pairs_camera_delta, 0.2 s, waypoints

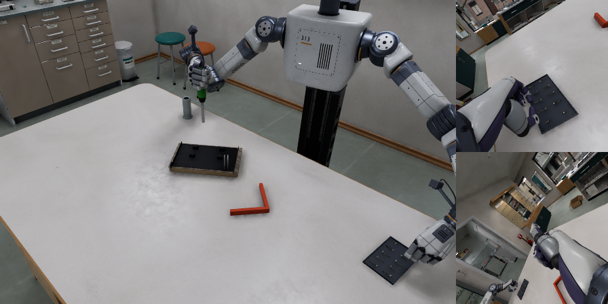R -38 -246 1119, 81 38 -45, -59 48 -65, 0, tips 54 100 78, 22 37 69, 5 34 72, -11 38 77, -29 47 79. L 519 286 985, -14 67 73, 81 -35 47, 1, tips 18 -35 106, 18 -59 108, 6 -44 75, -10 -40 66, -21 -39 59. Base. Camera 856, 0 -81 -59

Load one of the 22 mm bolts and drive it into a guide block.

R: position x=+0 y=+0 z=+0 rotation rx=+0.1 ry=-0.2 rz=+0.2 thumb thumb_x=+0 thumb_y=+0 thumb_z=+0 index index_x=+0 index_y=+1 index_z=-3 middle middle_x=+0 middle_y=+1 middle_z=-4 ring ring_x=+0 ring_y=+1 ring_z=-4 little little_x=+0 little_y=+1 little_z=-1 | L: position x=+1 y=+6 z=+4 rotation rx=-0.1 ry=+0.0 rz=+0.0 grip=+1 thumb thumb_x=+0 thumb_y=+0 thumb_z=+0 index index_x=+0 index_y=+0 index_z=+0 middle middle_x=+0 middle_y=+0 middle_z=+0 ring ring_x=+0 ring_y=+0 ring_z=+0 little little_x=+0 little_y=+0 little_z=+0 | base forward=+0 left=+0 turn_left=+0.0
